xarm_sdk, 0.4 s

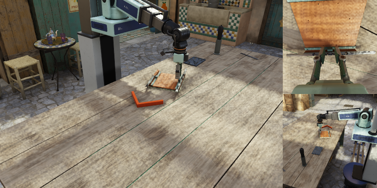R 631 -79 59, 2 1 -100, -41 91 0, 29. Base. Camera 1288 -1081 610, -59 63 -50, 73 68 0
arm.set_servo_cartesian([631.0, -78.5, 58.6, 179.9, 1.0, -155.7])
arm.set_gripper_position(255)
base.move(0.0, 0.0, 0.0)

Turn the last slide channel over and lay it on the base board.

arm.set_servo_cartesian([630.7, -78.5, 79.5, 179.8, 1.0, -155.7])
